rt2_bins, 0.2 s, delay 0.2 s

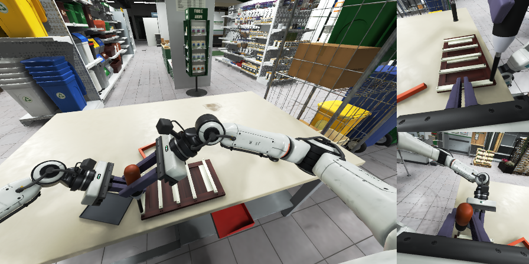R 387 102 194, 0 85 -53, 100 0 0, 36. L 469 109 38, 1 -75 -66, -100 -1 0, 8. Base. Head -16 38. Camera 153 -24 517, 76 -22 -61, -27 -96 0

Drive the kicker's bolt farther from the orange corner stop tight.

0 128 131 128 123 128 128 255 128 128 128 128 128 128 237 128 128 128 128 128
